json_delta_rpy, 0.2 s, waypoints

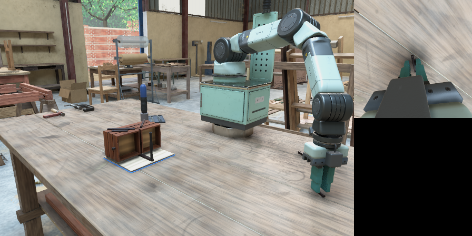R 301 487 21, 0 1 -100, 76 -65 0, 18. Camera 1030 668 389, -68 -69 -26, -71 70 -1

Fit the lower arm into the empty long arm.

{"arm": {"position": {"x": 0.0, "y": 0.0, "z": -2.0}, "rotation": {"roll": 0.0, "pitch": 0.1, "yaw": 0.0}}}
